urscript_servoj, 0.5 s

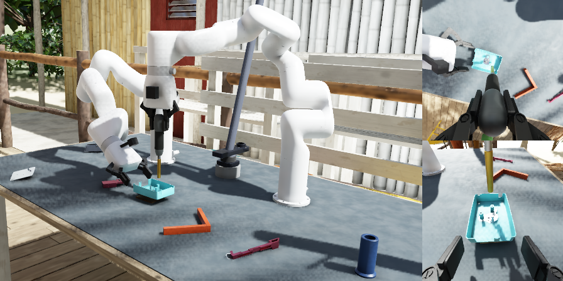R joints 115 -60 -106 152 21 8 -113, 398 -75 60, -2 86 -51, 100 1 -2, 89. L joints 132 33 -105 114 32 78 -144, 394 26 265, 0 1 -100, -33 95 1, 35. Camera 1287 1016 518, -74 -64 -22, -66 75 4
servoj([2.0117, -1.0471, -1.8568, 2.6503, 0.3584, 0.1420, -1.9636]) # right
rq_move(0) # right
servoj([2.3000, 0.5773, -1.8305, 1.9884, 0.5648, 1.3604, -2.5208]) # left
rq_move(156) # left

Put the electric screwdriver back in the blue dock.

servoj([1.8343, -0.5939, -1.5541, 2.6783, 0.5774, 0.3198, -1.4043]) # right
rq_move(134) # right
servoj([2.3964, 0.7104, -2.1697, 2.2103, 0.5693, 1.4197, -2.5056]) # left
rq_move(255) # left
